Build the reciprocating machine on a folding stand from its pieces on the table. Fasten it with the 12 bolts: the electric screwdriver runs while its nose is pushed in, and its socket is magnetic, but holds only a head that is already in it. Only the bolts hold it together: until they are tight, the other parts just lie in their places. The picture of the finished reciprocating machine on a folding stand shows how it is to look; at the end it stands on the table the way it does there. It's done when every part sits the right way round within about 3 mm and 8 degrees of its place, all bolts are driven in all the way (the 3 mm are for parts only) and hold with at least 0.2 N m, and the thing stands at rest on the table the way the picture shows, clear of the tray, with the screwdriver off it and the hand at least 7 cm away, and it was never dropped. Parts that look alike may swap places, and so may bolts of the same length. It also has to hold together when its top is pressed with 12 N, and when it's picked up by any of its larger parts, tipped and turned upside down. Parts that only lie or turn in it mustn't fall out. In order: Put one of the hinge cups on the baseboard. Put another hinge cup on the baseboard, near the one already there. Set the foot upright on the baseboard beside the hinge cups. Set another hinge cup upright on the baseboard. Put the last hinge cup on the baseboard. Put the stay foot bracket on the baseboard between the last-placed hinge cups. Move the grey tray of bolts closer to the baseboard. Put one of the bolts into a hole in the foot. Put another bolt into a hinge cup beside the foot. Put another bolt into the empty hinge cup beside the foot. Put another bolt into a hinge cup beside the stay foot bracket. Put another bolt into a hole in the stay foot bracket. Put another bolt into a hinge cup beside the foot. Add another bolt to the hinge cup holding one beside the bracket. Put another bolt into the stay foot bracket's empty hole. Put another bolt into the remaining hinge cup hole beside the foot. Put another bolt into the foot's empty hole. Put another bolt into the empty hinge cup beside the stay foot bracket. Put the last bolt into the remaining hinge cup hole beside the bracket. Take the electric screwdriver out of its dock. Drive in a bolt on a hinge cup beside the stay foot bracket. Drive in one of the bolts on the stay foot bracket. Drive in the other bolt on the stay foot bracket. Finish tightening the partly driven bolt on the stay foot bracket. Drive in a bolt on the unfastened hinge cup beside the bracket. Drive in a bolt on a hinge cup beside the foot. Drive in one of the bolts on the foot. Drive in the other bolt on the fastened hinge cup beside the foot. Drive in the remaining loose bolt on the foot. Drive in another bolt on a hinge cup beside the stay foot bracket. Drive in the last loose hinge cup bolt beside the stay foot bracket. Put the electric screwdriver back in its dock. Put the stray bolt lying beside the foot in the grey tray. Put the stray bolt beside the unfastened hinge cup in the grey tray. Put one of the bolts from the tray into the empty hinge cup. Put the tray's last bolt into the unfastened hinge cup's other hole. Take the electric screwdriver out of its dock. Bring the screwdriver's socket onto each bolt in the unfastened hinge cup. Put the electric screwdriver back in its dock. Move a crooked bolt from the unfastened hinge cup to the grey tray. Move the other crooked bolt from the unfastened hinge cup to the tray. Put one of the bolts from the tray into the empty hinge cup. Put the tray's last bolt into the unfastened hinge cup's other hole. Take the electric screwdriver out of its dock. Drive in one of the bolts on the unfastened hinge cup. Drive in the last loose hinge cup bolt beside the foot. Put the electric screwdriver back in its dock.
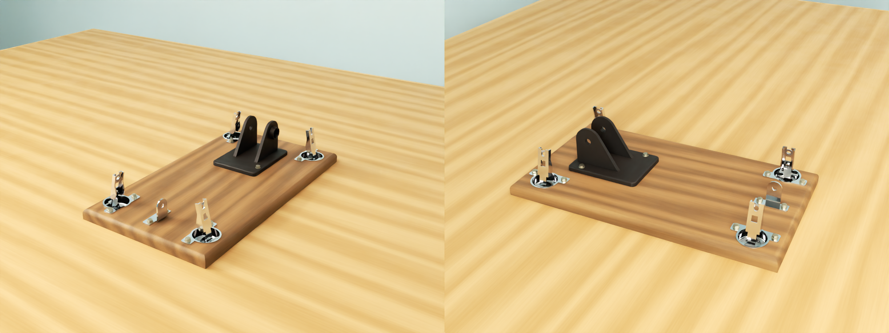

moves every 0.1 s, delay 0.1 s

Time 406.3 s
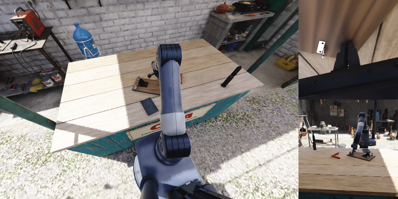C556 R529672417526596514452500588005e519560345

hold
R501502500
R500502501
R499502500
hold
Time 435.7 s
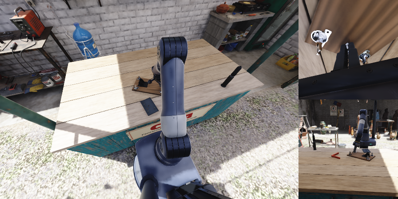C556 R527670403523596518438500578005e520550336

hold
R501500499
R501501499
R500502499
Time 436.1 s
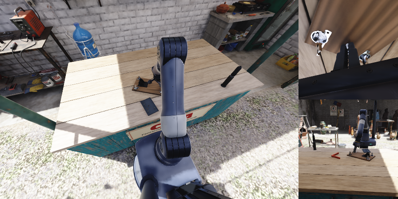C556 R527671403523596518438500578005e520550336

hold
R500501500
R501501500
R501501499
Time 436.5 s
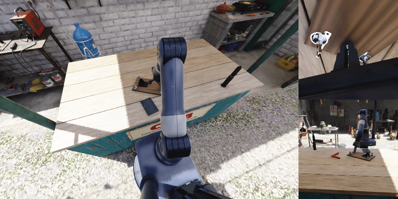C556 R527672403523596518438500578005e519551337

R501501499
R500501499
R500501500
R500501499
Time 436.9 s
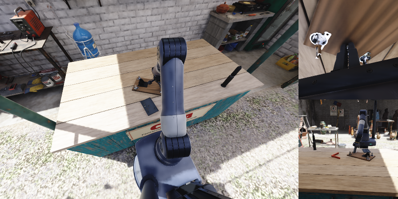C556 R527672403523596518438500578005e520551337

R500501499
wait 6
R500501500
R499501499
hold
R499501498
R500501498
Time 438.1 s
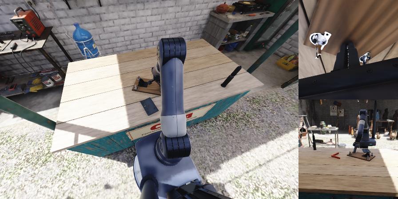C556 R527672403524595518438500579005e519551337

R501501498
R501501498499500501500
R501501499
R501501500
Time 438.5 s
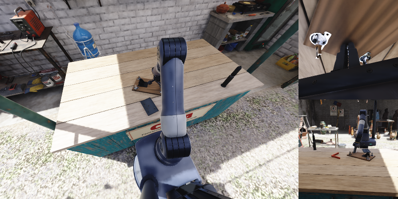C556 R528672403523596518438500578005e520551337

hold
R500501500
hold
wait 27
R500501499500500500515
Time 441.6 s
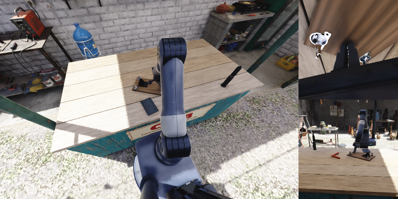C556 R527672403523596517438500579005e520551337

R500501499500500500508
hold
hold
hold
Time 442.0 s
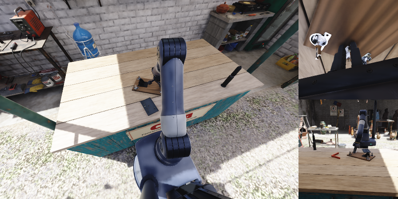C556 R527673403523596517438501579013e520552337

R500497499
R500495499
R500494499
R501492500
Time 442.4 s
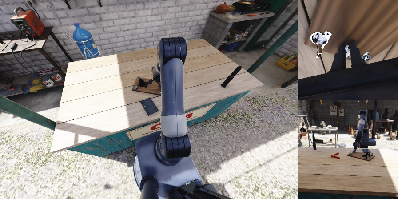C556 R527671403523596517438501579013e520551337

R501489500
R500486498
R498483493499499501500
R496482489497498502500
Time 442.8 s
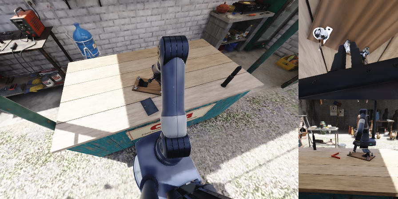C556 R527666402523596517438501578013e520549335

R495486486492497503500
R494490484488495505500
R494494483486494506500
R494495483486494507523
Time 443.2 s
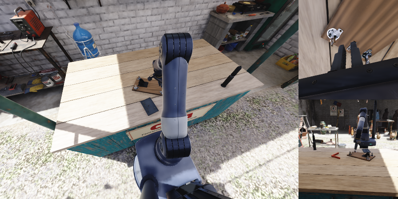C556 R525661396516599506433507574013e521545331

R493497483485494507500
R493498484485494507500
R494499484485494507500
R495499484485493507500
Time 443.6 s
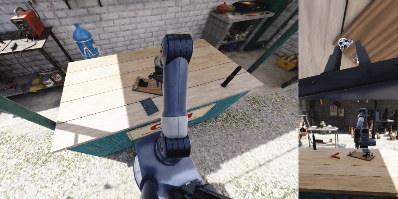C556 R521660389506599485425515565036e522547332

R494499484485493507500
R494500484485494506500
R494500484485494507500
R494500483485494507500
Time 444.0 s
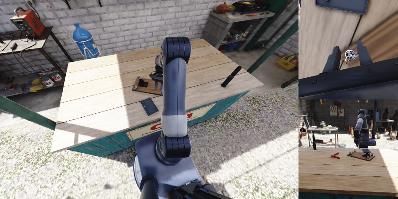C556 R519660382499593463418520553036e523551337

R494501484485494507500
R495501484485493506500
R495502483485493506500
R494502483485494507500
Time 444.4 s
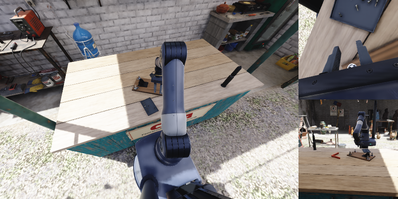C556 R516660375494582443411522540036e523557342

R494502483485494507500
R495503483485494507500
R494504482485494507500
R494503482486494506500
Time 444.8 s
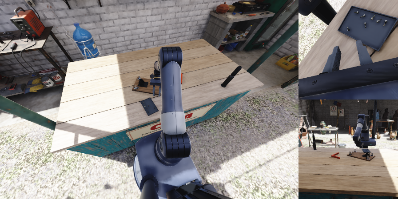C556 R513661368492566425405519526036e522565348

R495504482487494506500
R495505483488495505500
R495506483490496504500
R496507484493497503500
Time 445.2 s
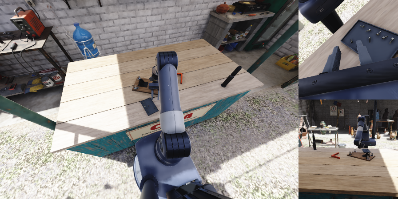C556 R511664361494550413402515515036e520572352

R498508486496498502500
R499506490
R499503495
R500500498
